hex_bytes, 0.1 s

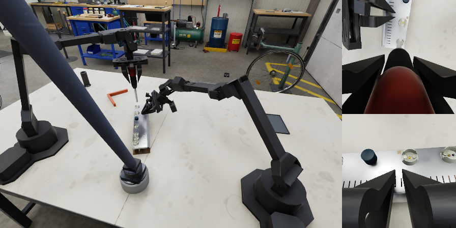R -132 519 696, -70 71 -10, -13 1 99, 8. L -174 370 750, 3 100 -1, -98 2 -20, 35. Camera 571, 0 60 80, 100 -1 0

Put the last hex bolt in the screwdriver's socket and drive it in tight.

8028088037F98047F9E017C780B8407F2806836A4A
